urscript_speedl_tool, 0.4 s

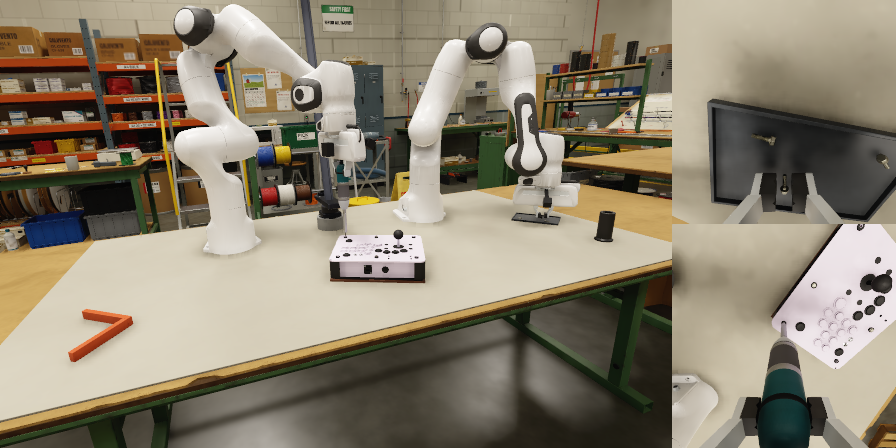R 9 159 1039, 1 100 0, 48 -1 -88, 34. L 721 390 1292, 0 100 0, -92 0 39, 11. Camera 1172, -2 29 96, 100 5 0

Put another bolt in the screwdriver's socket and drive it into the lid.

speedl(in_tool([0.001, 0.000, 0.003, 0.00, 0.00, 0.00]), a=5) # right
rq_move(255) # right
speedl(in_tool([-0.003, -0.001, 0.007, 0.00, 0.00, 0.00]), a=5) # left
rq_move(220) # left
